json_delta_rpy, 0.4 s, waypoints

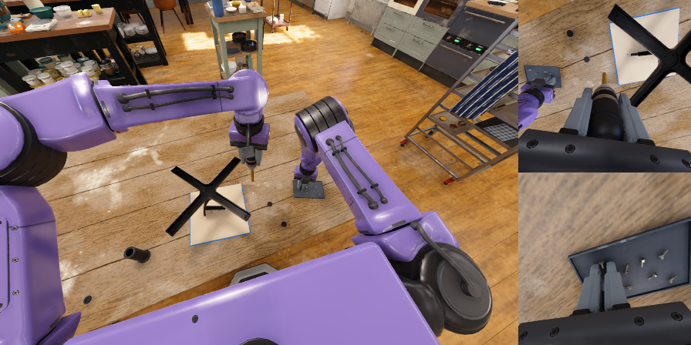R 469 -329 16, -6 3 -100, -43 -90 0, 9. L 435 -83 350, 0 0 -100, 42 91 0, 35. Base. Camera 119 -19 754, 54 -15 -83, -27 -96 0

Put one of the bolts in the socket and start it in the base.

{"right": {"position": {"x": 0.2, "y": -0.1, "z": -1.2}, "grip": 0.00}, "left": {"position": {"x": -0.7, "y": 0.2, "z": 1.4}, "rotation": {"roll": 0.0, "pitch": -0.1, "yaw": 0.0}, "grip": 0.26}, "base": {"forward": 0.1, "left": 0.0, "turn_left": 0.1}}
